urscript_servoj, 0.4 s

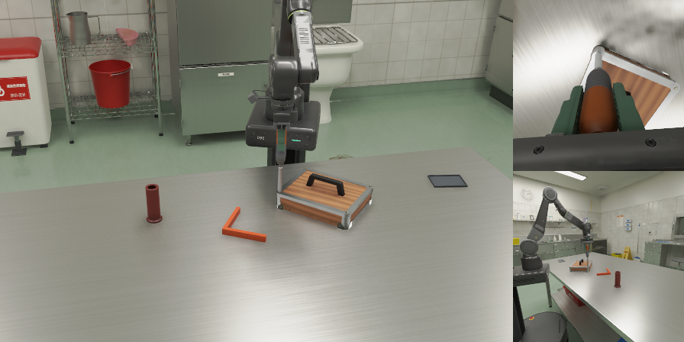R joints -12 33 90 0 57 97, 529 37 218, 0 1 -100, -100 -9 0, 30. Torso joints 474. Base. Camera 2184 189 1005, -88 -12 -47, -14 99 1
servoj([-0.2155, 0.5735, 1.5781, 0.0047, 0.9885, 1.6906])
rq_move(185)
set_torso([0.474])
set_base([0.000, 0.000, 0.0000])

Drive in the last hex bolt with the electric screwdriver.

servoj([-0.2181, 0.5674, 1.5773, -0.0013, 0.9903, 1.6718])
rq_move(255)
